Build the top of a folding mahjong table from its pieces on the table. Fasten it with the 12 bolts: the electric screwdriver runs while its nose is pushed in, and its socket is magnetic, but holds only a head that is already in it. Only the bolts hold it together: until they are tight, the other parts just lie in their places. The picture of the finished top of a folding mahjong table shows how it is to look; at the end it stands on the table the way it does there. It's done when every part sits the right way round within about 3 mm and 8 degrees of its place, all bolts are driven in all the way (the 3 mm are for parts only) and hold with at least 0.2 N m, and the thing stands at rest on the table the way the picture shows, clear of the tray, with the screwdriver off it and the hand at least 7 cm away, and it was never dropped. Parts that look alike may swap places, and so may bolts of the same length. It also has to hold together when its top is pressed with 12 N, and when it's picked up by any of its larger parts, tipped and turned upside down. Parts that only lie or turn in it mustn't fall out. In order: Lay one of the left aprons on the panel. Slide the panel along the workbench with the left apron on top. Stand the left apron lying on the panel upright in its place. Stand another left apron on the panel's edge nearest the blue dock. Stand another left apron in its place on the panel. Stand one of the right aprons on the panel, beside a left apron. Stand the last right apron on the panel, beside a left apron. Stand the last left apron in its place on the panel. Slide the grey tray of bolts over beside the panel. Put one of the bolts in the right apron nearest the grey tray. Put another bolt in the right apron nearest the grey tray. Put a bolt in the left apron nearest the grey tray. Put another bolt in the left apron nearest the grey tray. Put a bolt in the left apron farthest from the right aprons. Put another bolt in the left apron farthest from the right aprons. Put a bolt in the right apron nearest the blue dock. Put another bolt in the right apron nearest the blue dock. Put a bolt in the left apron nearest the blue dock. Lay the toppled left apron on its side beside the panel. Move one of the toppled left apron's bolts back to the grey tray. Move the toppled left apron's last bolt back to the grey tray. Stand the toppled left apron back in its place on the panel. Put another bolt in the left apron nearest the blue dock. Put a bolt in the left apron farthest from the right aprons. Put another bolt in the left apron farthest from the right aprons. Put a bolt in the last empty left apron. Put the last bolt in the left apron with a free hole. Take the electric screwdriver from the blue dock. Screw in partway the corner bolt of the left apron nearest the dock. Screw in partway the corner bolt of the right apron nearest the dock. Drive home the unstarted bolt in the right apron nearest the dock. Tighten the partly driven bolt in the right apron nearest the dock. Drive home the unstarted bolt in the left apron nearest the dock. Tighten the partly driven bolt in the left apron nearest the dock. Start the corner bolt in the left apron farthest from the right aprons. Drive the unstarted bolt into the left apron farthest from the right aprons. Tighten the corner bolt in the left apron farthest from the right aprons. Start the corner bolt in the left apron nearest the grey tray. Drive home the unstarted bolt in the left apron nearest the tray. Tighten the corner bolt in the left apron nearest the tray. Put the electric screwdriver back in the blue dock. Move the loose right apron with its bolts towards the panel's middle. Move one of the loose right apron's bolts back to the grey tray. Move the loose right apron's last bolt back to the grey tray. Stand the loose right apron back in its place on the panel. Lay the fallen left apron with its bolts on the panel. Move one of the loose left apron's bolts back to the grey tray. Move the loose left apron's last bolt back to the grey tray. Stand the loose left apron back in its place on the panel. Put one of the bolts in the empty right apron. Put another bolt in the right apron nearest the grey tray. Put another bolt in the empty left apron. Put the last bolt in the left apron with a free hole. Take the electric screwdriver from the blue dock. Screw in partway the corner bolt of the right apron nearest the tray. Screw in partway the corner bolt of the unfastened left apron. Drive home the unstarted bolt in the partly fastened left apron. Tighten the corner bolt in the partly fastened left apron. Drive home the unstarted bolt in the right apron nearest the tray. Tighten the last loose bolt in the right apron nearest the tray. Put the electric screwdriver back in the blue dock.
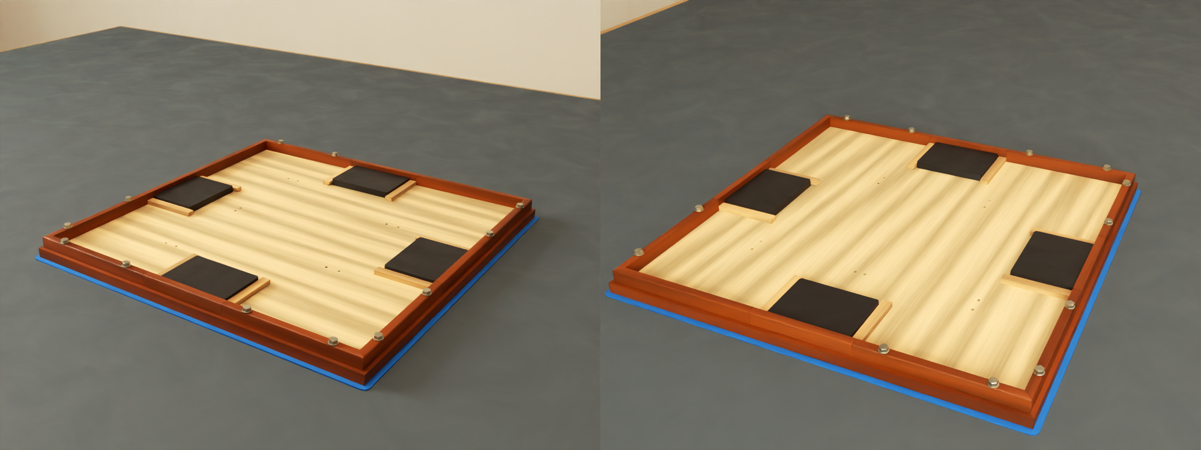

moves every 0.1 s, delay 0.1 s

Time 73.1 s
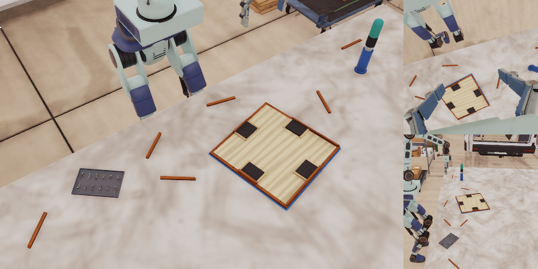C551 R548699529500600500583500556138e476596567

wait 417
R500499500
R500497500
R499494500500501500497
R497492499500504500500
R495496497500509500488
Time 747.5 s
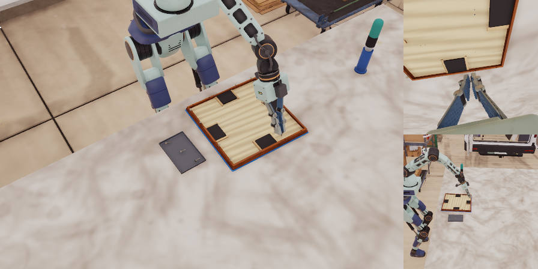C551 R565760465528590466576501565007e491632514

R504512502498497498500
R501508500
R500505499
R500502499
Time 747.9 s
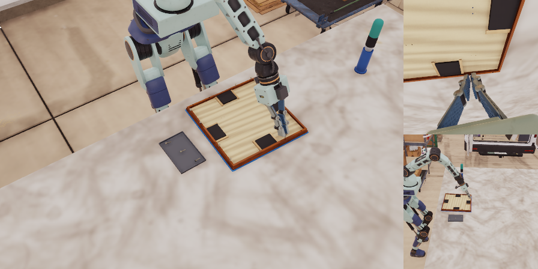C551 R566763466531589466574500568007e493634514

hold
hold
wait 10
R500502500
R500503500
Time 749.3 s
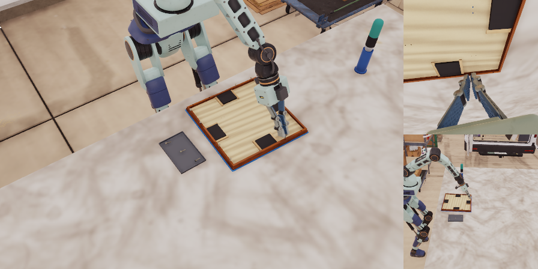C551 R566764465531589466574500567007e493634513

hold
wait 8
R501500500
hold
hold
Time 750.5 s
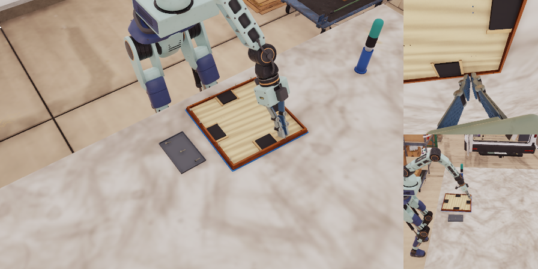C551 R566764465531589466574500567007e493635513

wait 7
R500501500
R500502500
R500502500
R500502500
hold
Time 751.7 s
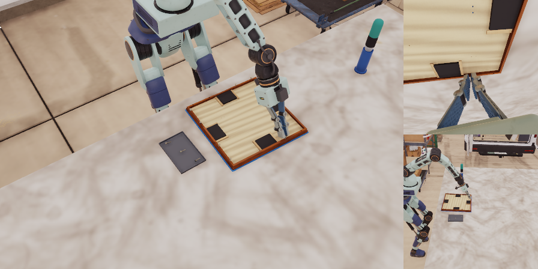C551 R566765465531589466574500567007e494635513

R500502500
R500502500
R500502500
R500503500
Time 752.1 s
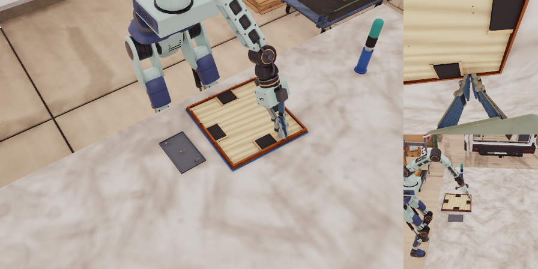C551 R566766465531589466574500567007e494636513

R500505500
hold
hold
hold
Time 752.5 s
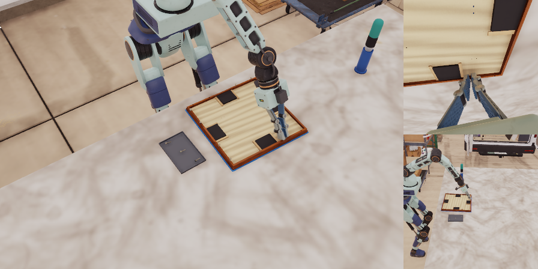C551 R566767465531589466574500567007e494637512

hold
hold
hold
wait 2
R500500500500500500503
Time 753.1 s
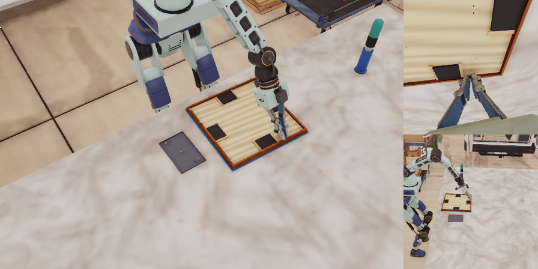C551 R566767465531589466574500567007e494637512

hold
hold
hold
hold
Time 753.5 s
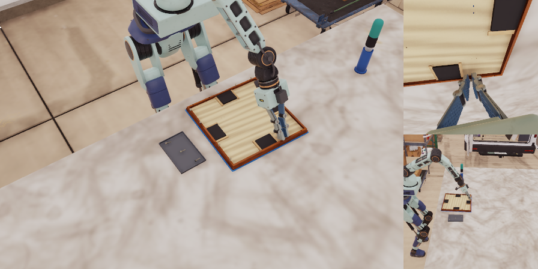C551 R566767465531589466574500567009e494636512

hold
hold
hold
hold
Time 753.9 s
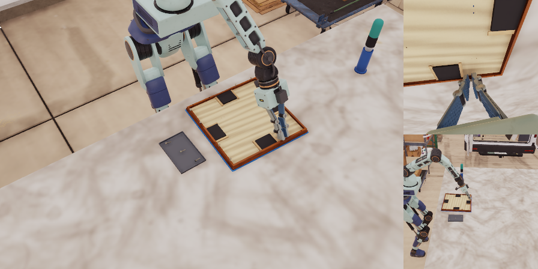C551 R566767465531589466574500567009e494637512

hold
hold
hold
hold
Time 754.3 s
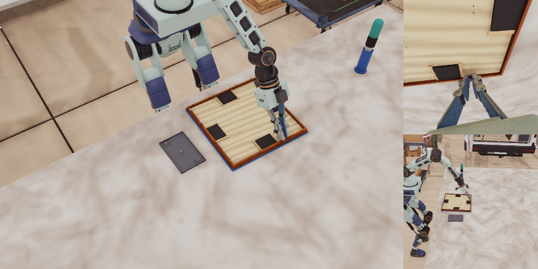C551 R566767465531589466574500567009e494637512

hold
hold
hold
hold
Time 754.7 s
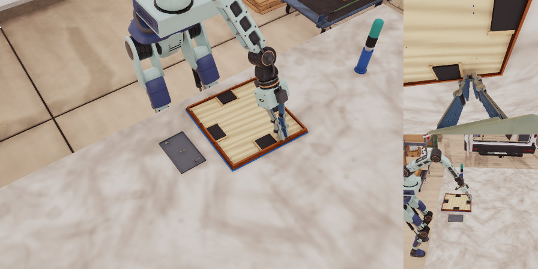C551 R566767465531589466574500567009e494637512

hold
hold
hold
hold
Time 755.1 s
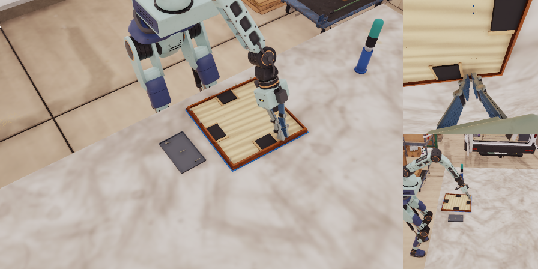C551 R566767465531589466574500567009e494637512

hold
hold
hold
hold
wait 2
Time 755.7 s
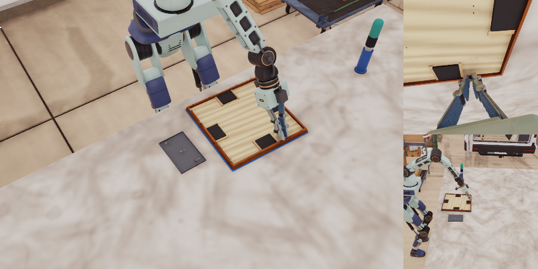C551 R566767465531589466574500567009e494637512

hold
hold
hold
hold
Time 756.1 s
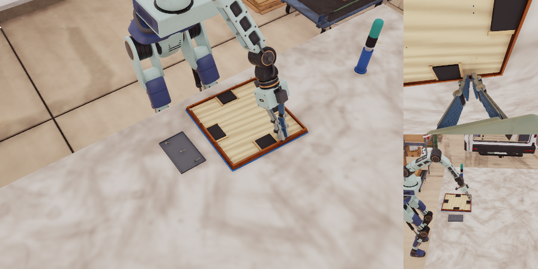C551 R566767465531589466574500567009e494637512

hold
hold
hold
hold
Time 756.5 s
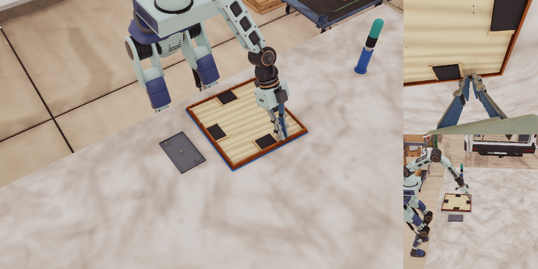C551 R566767465531589466574500567009e494637512

hold
hold
hold
hold
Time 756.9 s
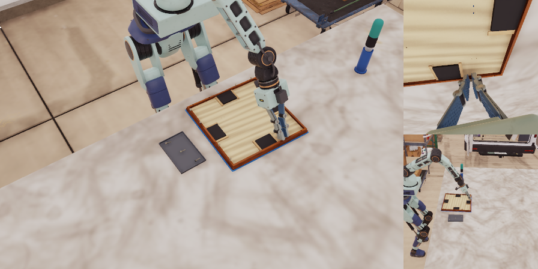C551 R566767465531589466574500567009e494637512

hold
hold
hold
hold
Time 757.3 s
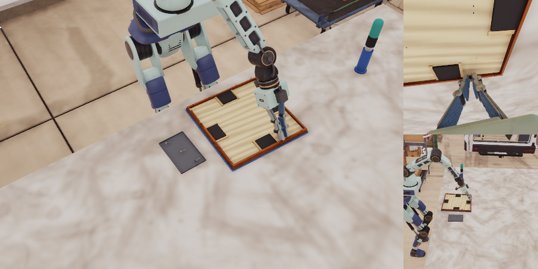C551 R566767465531589466574500567009e494637512

hold
hold
hold
hold
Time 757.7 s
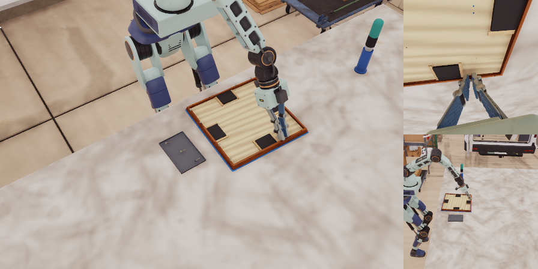C551 R566767465531589466574500567009e494637512

hold
hold
hold
hold
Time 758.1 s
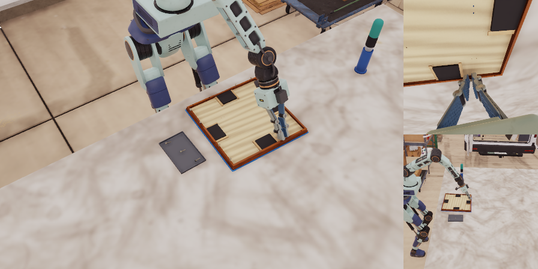C551 R566767465531589466574500567009e494637512

hold
hold
hold
hold
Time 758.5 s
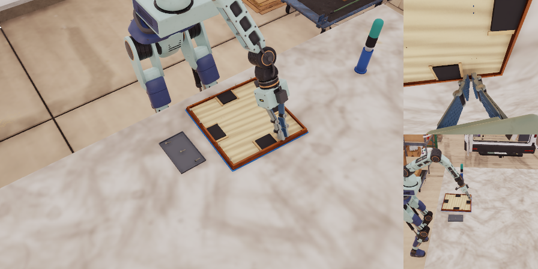C551 R566767465531589466574500567009e494637512

hold
hold
hold
hold
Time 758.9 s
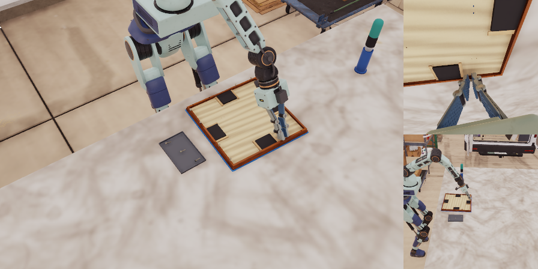C551 R566767465531589466574500567009e494637512

hold
hold
hold
hold
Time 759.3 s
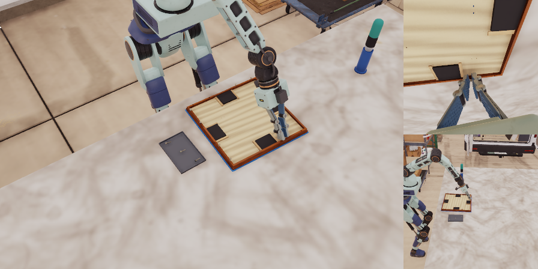C551 R566767465531589466574500567009e494637512

hold
hold
hold
hold
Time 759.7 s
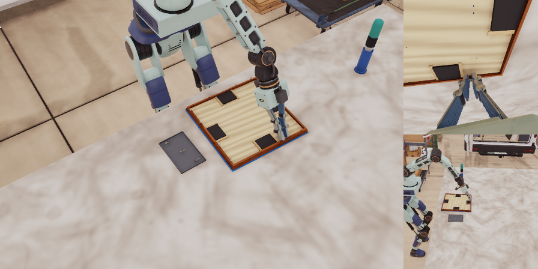C551 R566767465531589466574500567009e494637512

hold
hold
hold
hold
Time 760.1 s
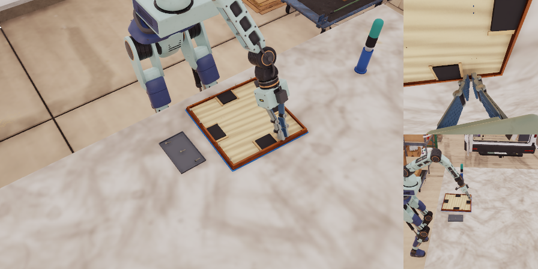C551 R566767465531589466574500567009e494637512

hold
hold
hold
hold
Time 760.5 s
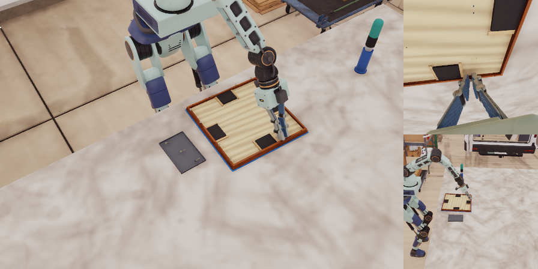C551 R566767465531589466574500567009e494637512

hold
hold
hold
hold
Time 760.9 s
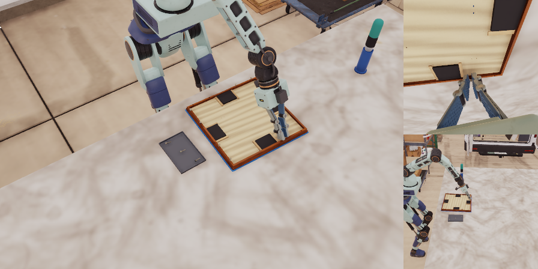C551 R566767465531589466574500567009e494637512

hold
hold
hold
hold
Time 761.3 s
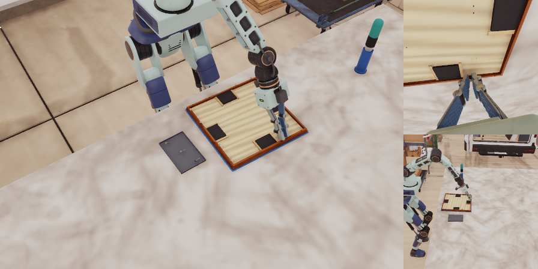C551 R566767465531589466574500567009e494637512

hold
hold
hold
R500498500
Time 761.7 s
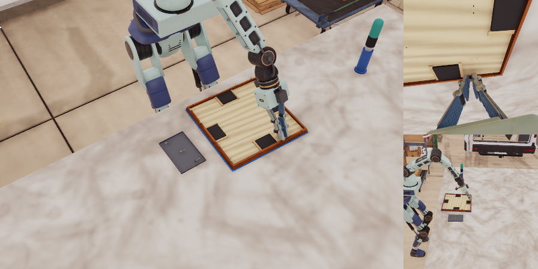C551 R566767465531589466574500567009e494637512

R500496500
R497491500501501500500
R494487501502503501505
R485485502503507503500
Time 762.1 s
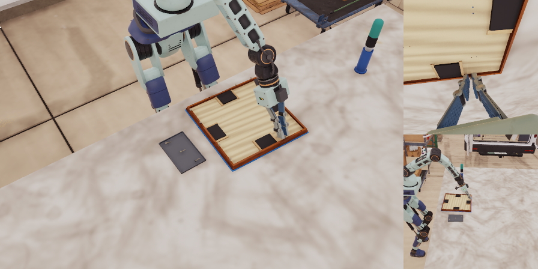C551 R566764465530589466575500566009e494635513

R474486505506512506500
R462489506511517509500
R453492506514521510500
R449495506516523509500e473504493
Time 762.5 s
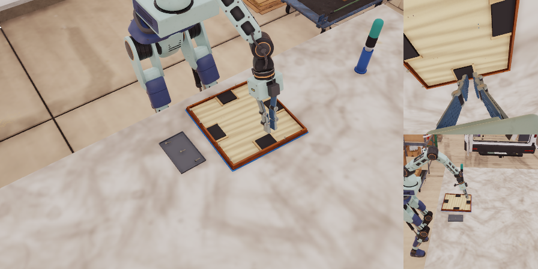C551 R553759467515595472587501550014e488630515

R448498506518525508500
R446500504520526507504
R447500503521526506500
R448500502521527504500
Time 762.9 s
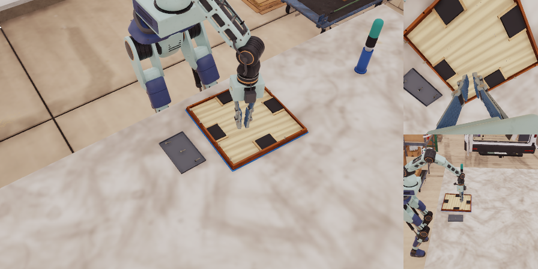C551 R530758469498600496599503516017e476632512

R448501501521528502500e466522488
R448502498522528500500
R449503496522528497500
R450503495521529495500
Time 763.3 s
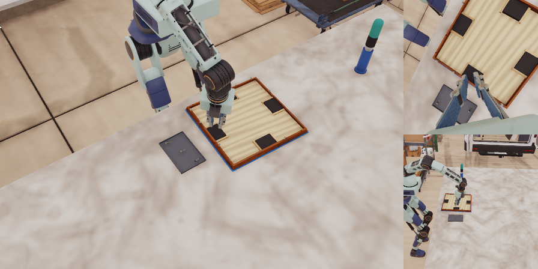C551 R508758469501596529597506476018e462641507

R449503494521530493503
R450504491520530490500e455544497
R451506489520531488500
R454509487518530487500
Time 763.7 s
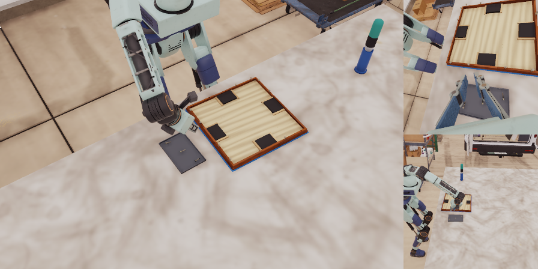C551 R484759465536578551574509434021e440662504

R458511486515529486500
R465514487512525487500
R474516490508519490505
R486515494504511494500
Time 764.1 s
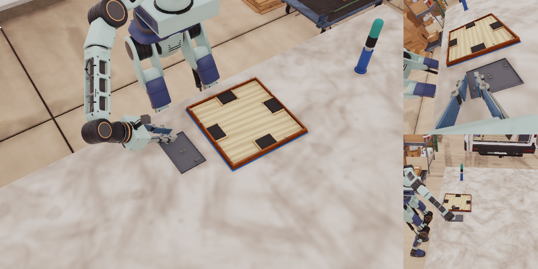C551 R470763460565561546550511414021e430679506

R494511497502504498500
R499506499
R501503500500500500497
hold
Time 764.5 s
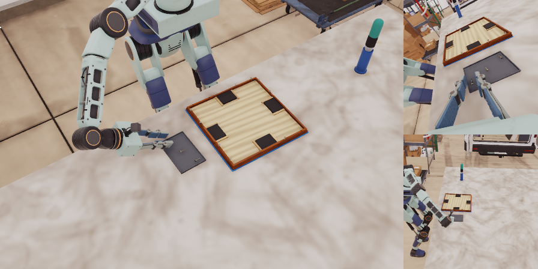C551 R467767459570557543545512411026e429689507

hold
hold
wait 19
R500501500500500500494
R499503501
